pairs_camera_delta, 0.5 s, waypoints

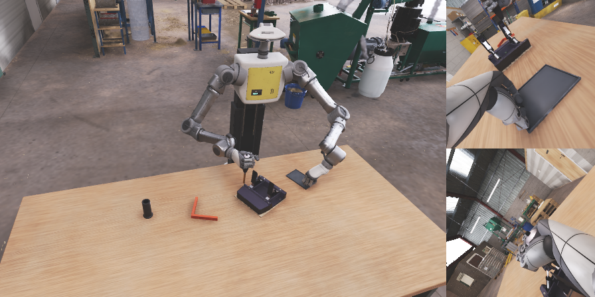R 184 54 1473, 100 4 -7, -8 56 -82, 0, tips 22 61 117, 21 38 77, 6 37 76, -10 33 70. L 492 204 1675, -7 76 64, 91 -22 36, 4, tips 17 -36 122, 19 -65 124, 7 -47 80, -11 -44 72. Base. Camera 1892, 4 -81 -58

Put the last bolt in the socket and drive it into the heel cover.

R: position x=+0 y=+0 z=+0 rotation rx=+0.0 ry=-0.3 rz=+0.0 thumb thumb_x=+2 thumb_y=+8 thumb_z=-4 index index_x=+1 index_y=+11 index_z=-17 middle middle_x=+0 middle_y=+9 middle_z=-14 ring ring_x=-1 ring_y=+11 ring_z=-10 | L: grip=-4 thumb thumb_x=+1 thumb_y=-9 thumb_z=-2 index index_x=+2 index_y=+9 index_z=-3 middle middle_x=+0 middle_y=+0 middle_z=-4 ring ring_x=+0 ring_y=+0 ring_z=-3 | base forward=+0 left=+0 turn_left=+0.0
